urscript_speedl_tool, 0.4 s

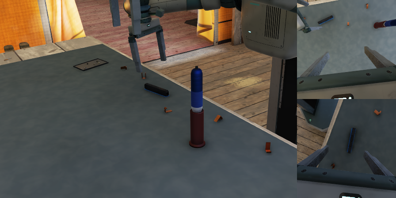R -18 462 1325, 12 99 -6, -70 4 -71, 128. L -86 252 1082, 0 100 0, 50 0 -87, 128. Base. Camera 573, -3 42 91, 100 6 0

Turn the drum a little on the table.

speedl(in_tool([0.052, 0.027, -0.005, -0.06, -0.20, 0.06]), a=5) # right
rq_move(0) # right
speedl(in_tool([0.000, 0.000, 0.000, 0.00, 0.00, 0.00]), a=5) # left
rq_move(0) # left
set_base([0.000, 0.000, 0.000])
